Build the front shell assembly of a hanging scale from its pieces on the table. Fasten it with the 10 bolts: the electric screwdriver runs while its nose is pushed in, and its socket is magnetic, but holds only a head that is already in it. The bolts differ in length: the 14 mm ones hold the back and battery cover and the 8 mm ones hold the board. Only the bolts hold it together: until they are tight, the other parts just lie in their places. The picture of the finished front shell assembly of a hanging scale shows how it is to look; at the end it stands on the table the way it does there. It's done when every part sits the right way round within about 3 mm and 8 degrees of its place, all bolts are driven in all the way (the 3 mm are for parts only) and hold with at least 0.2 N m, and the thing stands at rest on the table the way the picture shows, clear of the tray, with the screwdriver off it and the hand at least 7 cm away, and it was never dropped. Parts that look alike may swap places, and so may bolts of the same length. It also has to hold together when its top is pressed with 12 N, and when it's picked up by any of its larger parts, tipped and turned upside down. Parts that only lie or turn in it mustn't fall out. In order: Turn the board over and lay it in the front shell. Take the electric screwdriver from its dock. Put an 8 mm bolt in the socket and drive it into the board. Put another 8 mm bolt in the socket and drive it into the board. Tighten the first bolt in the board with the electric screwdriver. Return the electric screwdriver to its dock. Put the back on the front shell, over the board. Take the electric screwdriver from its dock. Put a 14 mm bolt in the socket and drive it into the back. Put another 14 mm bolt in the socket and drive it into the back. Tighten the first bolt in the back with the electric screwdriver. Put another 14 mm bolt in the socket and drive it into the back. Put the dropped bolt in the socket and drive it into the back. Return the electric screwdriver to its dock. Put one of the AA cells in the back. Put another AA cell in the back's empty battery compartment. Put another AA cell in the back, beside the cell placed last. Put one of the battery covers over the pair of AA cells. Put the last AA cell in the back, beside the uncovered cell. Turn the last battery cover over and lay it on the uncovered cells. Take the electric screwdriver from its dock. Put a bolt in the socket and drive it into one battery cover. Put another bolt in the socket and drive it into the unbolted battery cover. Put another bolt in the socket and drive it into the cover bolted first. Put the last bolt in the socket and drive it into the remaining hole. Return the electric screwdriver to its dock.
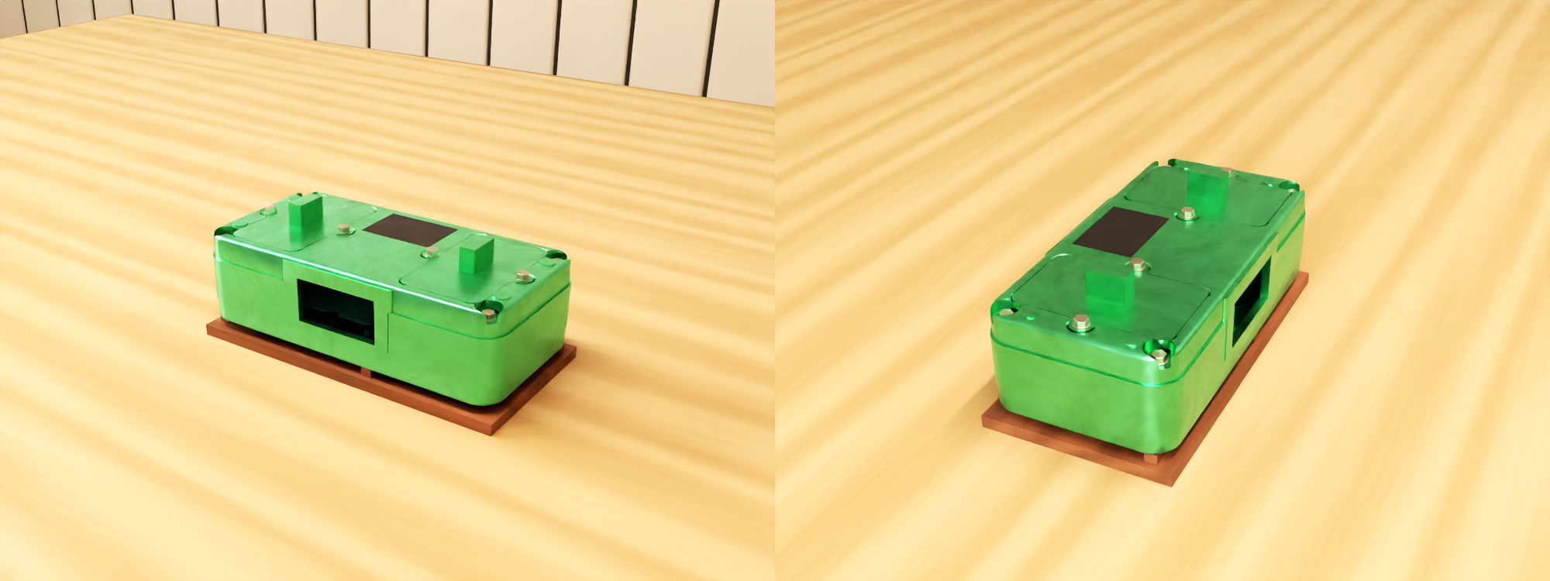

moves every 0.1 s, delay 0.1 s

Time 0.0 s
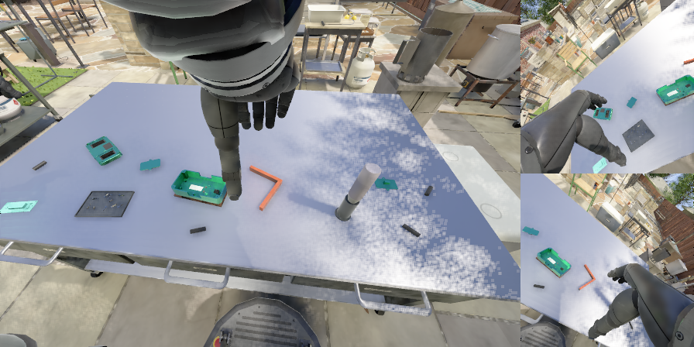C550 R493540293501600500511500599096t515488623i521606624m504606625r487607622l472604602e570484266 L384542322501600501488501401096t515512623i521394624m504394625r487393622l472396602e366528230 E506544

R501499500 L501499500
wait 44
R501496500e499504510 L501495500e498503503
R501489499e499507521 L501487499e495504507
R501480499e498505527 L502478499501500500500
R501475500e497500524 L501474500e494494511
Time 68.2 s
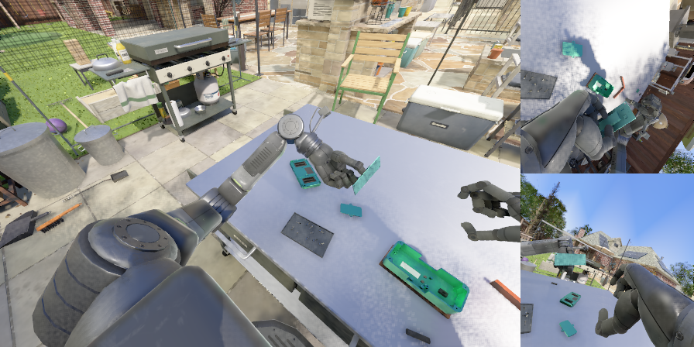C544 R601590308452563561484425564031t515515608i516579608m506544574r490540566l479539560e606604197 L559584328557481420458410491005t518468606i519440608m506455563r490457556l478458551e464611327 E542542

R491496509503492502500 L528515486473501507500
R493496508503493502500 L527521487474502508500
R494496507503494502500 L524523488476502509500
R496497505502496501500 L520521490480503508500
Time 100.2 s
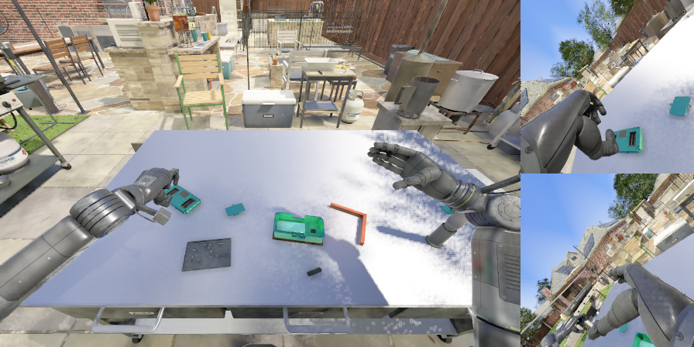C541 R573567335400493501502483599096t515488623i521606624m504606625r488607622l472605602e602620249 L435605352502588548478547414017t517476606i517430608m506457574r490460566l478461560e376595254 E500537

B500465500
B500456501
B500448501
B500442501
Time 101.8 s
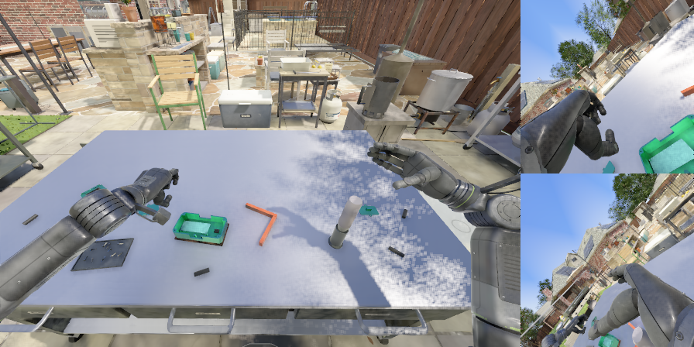C541 R572568335400492501502483599096t515488623i521606624m504606625r488607622l472605602e600620249 L434605352501588548478547414017t517476606i517430608m506457574r490460566l478461560e374595253 E500537

hold
hold
hold
hold
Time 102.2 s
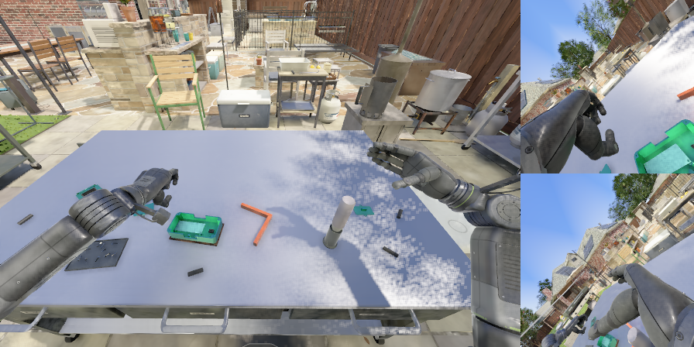C541 R572567335400492501502483599096t515488623i521606624m504606625r488607622l472605602e601620249 L434605352502588547478547414017t517476606i517430608m506457574r490460566l478461560e375595253 E500537

hold
hold
hold
hold
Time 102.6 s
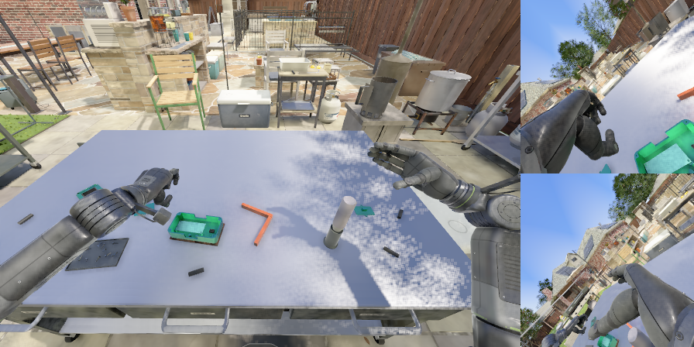C541 R573567335400492501502483599096t515488623i521606624m504606625r488607622l472605602e601620249 L435605352502588548478547414017t517476606i517430608m506457574r490460566l478461560e375595254 E500537

hold
hold
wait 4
R500501500
R500506499
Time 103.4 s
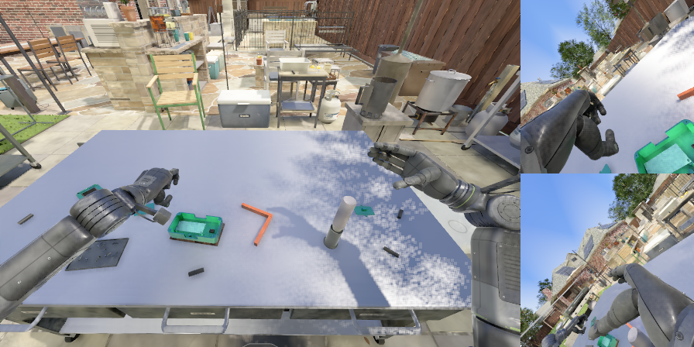C541 R573567335400492501502483599096t515488623i521606624m504606625r488607622l472605602e601620249 L435605352502588548478547414017t517476606i517430608m506457574r490460566l478461560e375595254 E500537

R500515499
R500528499
R500539499
R499549498
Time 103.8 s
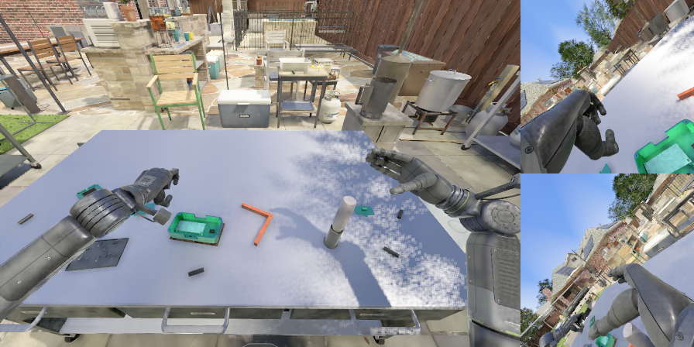C541 R573572335400492501502483599096t515488623i521606624m504606625r488607622l472605602e599622247 L435605352502588548478547414017t517476606i517430608m506457574r490460566l478461560e375595254 E500537

R499552499
R500550499
R500542499
R500530499500499499500
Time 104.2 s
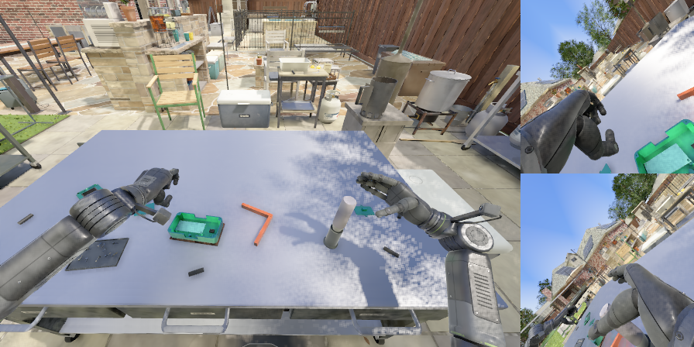C541 R573591335400492501502483599096t515488623i521606624m504606625r488607622l472605602e592627243 L435605352502588548478547414017t517476606i517430608m506457574r490460566l478461560e375595254 E500537

R500517500
R500507500
R500502500
hold
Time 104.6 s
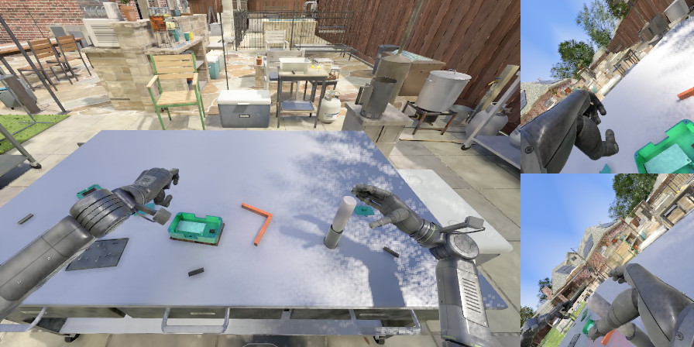C541 R573602335400492500501483599096t515488623i521606624m504606625r488607622l472605602e590629242 L435605352502588548478547414017t517476606i517430608m506457574r490460566l478461560e375595254 E500537

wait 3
E495501
E476504
E445510
E415515
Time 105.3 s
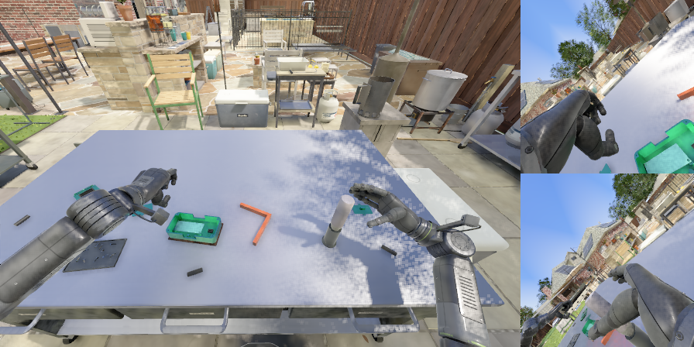C541 R570602337400493498499483599096t515488623i521606624m504606625r488607622l472605602e589628244 L432605351500588548480547414017t517476606i517430608m506457574r490460566l478461560e375595251 E499538

E396519
E399518
E422514
hold
